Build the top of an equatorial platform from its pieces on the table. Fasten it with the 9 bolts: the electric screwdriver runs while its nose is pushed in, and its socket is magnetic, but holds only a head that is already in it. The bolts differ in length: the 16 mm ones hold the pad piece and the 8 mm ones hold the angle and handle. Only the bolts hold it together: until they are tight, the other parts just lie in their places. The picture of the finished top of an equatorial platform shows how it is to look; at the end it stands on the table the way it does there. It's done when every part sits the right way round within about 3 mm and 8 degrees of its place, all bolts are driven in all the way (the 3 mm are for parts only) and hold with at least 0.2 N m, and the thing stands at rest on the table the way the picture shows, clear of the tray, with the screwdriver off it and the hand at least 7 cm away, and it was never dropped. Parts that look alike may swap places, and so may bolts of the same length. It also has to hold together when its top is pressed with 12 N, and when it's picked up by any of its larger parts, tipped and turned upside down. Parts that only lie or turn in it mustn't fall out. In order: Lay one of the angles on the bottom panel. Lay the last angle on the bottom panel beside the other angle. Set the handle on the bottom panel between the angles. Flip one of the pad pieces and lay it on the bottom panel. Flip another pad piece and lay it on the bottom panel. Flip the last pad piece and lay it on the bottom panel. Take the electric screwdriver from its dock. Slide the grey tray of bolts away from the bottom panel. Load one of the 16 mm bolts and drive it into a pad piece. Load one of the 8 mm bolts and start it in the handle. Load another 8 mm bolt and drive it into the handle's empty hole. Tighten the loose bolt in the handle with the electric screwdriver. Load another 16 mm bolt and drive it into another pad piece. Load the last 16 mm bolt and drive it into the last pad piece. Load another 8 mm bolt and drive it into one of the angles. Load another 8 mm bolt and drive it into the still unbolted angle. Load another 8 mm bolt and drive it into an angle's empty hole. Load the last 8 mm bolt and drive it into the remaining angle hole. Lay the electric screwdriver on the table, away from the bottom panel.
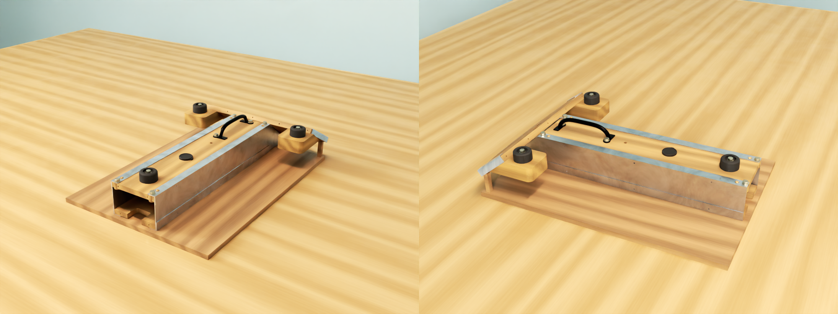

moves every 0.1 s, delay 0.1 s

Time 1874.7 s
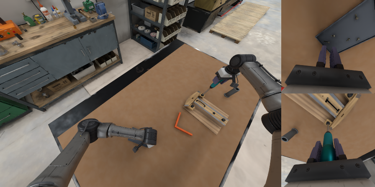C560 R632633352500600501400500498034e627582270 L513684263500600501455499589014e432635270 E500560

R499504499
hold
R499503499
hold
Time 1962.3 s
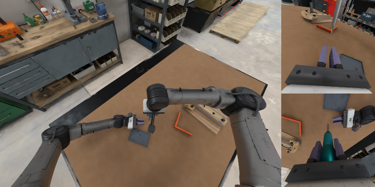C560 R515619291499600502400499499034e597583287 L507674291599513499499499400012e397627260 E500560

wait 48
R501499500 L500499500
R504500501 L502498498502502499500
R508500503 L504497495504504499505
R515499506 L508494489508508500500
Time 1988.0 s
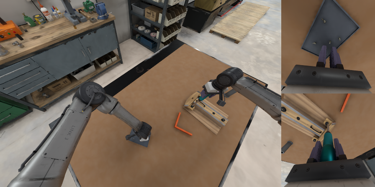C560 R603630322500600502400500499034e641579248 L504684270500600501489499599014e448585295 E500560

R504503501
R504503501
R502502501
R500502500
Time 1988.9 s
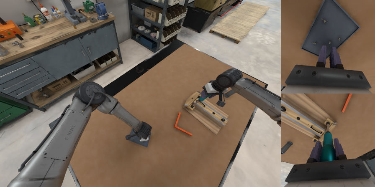C560 R605632323500600502400500499034e641580248 L505684270500600501489499599014e448585295 E500560

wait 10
R500500500
R500502500
R500503500
R500503500
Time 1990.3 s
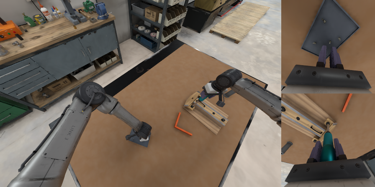C560 R605633323500600502400500499034e641580248 L505684270500600501489499599014e448585295 E500560

hold
R501499501
hold
hold
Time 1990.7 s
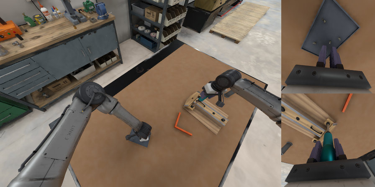C560 R605633323500600502400500499034e641580248 L504684270500600501489499599014e448585295 E500560

hold
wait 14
R499499500
R498498499
R497498498
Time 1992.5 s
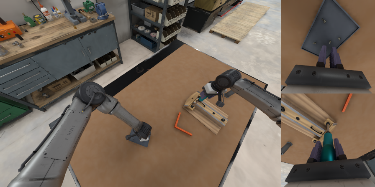C560 R604633323500600502400500499034e641580248 L505684270500600501489499599014e448585295 E500560

R497498497
R498500498
R499502499
R500503500
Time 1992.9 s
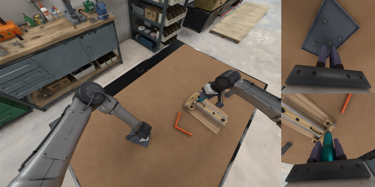C560 R603633322500600502400500499034e641580248 L505684270500600501489499599014e448585295 E500560

R501503500
R500504499
R500506499500500500500
hold
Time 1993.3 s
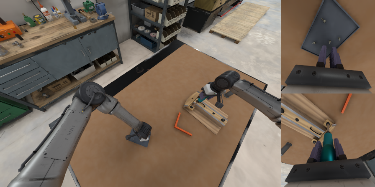C560 R603634322499600502400499499034e641580247 L505684270500600501489499599014e448585295 E500560

hold
R499504499
hold
hold
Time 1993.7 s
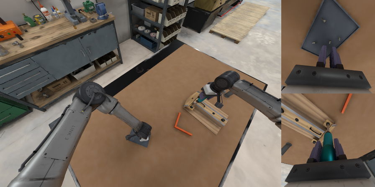C560 R603634322499600502400499499034e641581247 L505684270500600501489499599014e448585295 E500560

hold
hold
hold
hold
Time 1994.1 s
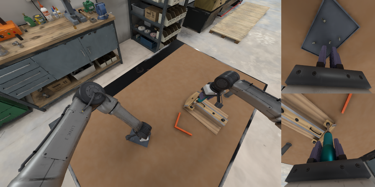C560 R603634322499600502400499499034e641581248 L505684270500600501489499599014e448585295 E500560

hold
hold
hold
hold
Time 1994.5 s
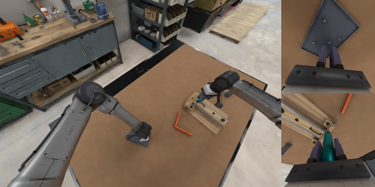C560 R603635322499600502400499499034e641581248 L505684270500600501489499599014e448585295 E500560

hold
hold
hold
hold
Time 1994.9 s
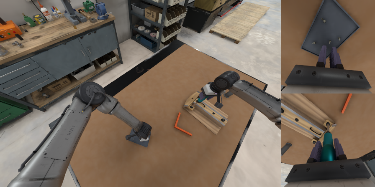C560 R603635322499600502400499499034e641581248 L505684270500600501489499599014e448585295 E500560

hold
hold
hold
hold
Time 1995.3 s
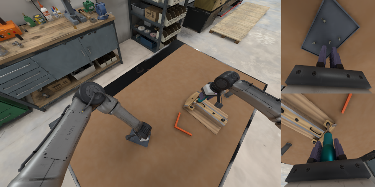C560 R603635322499600502400499499034e641581248 L505684270500600501489499599014e448585295 E500560

R500503500
hold
hold
hold
R500503500
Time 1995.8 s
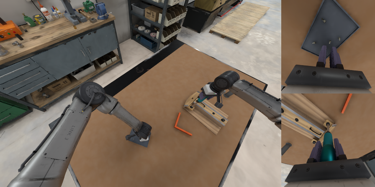C560 R603635322499600501400499499034e641581248 L505684270500600501489499599014e448585295 E500560

hold
hold
hold
hold
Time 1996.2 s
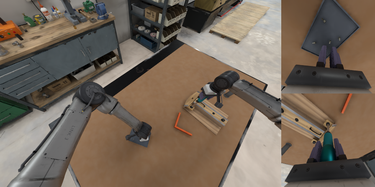C560 R603635322499600501400499499034e641581248 L505684270500600501489499599014e448585295 E500560

hold
hold
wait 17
R500503500
hold
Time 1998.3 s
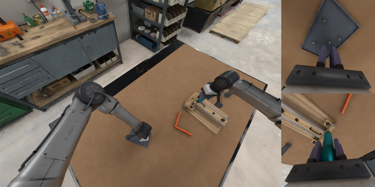C560 R603635322499600501400499499034e641581248 L505684270500600501489499599014e448585295 E500560

R499503500
hold
hold
hold
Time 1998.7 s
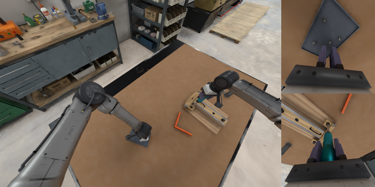C560 R603635322500600501400500499034e640581248 L505684270500600501489499599014e448585295 E500560

hold
R500503501
hold
hold
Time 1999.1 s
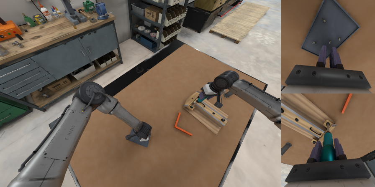C560 R603635322499600501400499499034e640581248 L505684270500600501489499599014e448585295 E500560

R499503501
hold
hold
R499503500
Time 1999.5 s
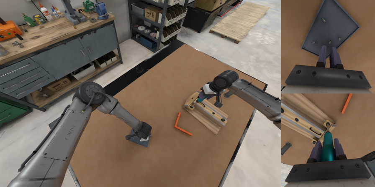C560 R603635322500600500400500498034e640581249 L505684270500600501489499599014e448585295 E500560

R499503499
hold
R500503499
hold
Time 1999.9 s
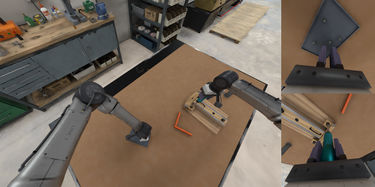C560 R603635322500600501400500499034e640581248 L505684270500600501489499599014e448585295 E500560

R501503500
hold
hold
R501503501
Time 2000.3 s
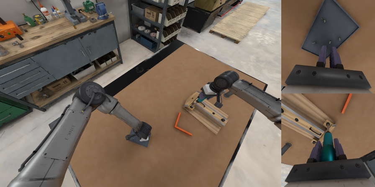C560 R603635322499600501400499498034e640581248 L505684270500600501489499599014e448585295 E500560

hold
R499503501
hold
hold
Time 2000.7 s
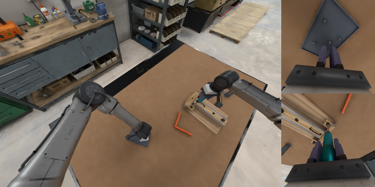C560 R603635322499600500400499499034e640581248 L505684270500600501489499599014e448585295 E500560

hold
hold
hold
hold
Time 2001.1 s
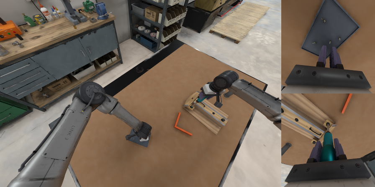C560 R603635322499600500400500498034e640581249 L505684270500600501489499599014e448585295 E500560

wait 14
R500503500
R500502499
hold
R500502498
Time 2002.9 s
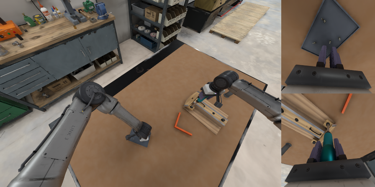C560 R603635322499600501400500498034e640581248 L505684270500600501489499599014e448585295 E500560

hold
R500503498
hold
hold
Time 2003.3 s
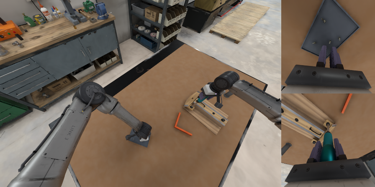C560 R603635322499600502400499499034e641581247 L505684270500600501489499599014e448585295 E500560

hold
R499503499
hold
hold
hold
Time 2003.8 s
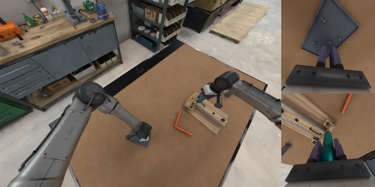C560 R603635322499600502400500499034e641581247 L505684270500600501489499599014e448585295 E500560

hold
hold
R500504499
hold
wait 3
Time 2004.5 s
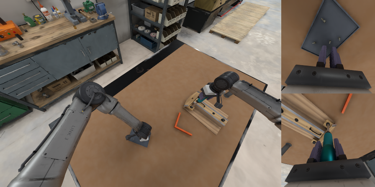C560 R603635322499600502400499499034e641581247 L505684270500600501489499599014e448585295 E500560

R499504500
hold
R500504499
hold
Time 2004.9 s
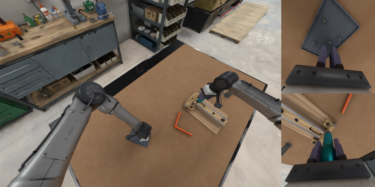C560 R603635322500600501400500499034e640581248 L505684270500600501489499599014e448585295 E500560

hold
hold
hold
R500504499
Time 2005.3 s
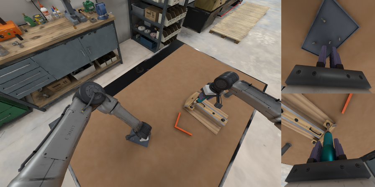C560 R603636322499600502400499499034e641581247 L505684270500600501489499599014e448585295 E500560

hold
hold
hold
hold
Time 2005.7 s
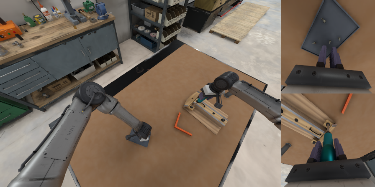C560 R603636322499600502400499499034e641581247 L505684270500600501489499599014e448585295 E500560

R499504499
hold
hold
R500504498
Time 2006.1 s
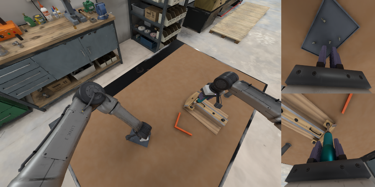C560 R603636322499600502400499498034e641581247 L505684270500600501489499599014e448585295 E500560

hold
hold
hold
hold
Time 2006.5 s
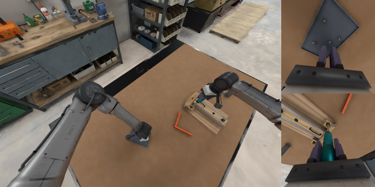C560 R603636322499600502400499499034e641581247 L505684270500600501489499599014e448585295 E500560

hold
hold
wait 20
R500502499
R500500499
